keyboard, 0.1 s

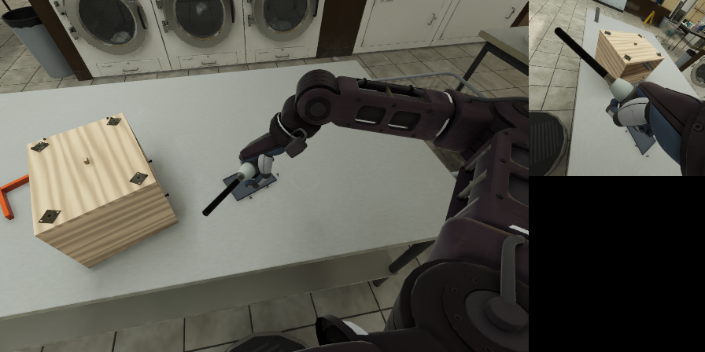R -12 393 288, 2 95 -30, -92 14 36, 0, tips 29 53 86, 16 30 59, 5 29 59, -7 26 55, -18 25 53. Base. Head -26 51. Camera 646, 0 78 62, 100 0 0

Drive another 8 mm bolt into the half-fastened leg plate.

> d4 f9 k4 e4 l2
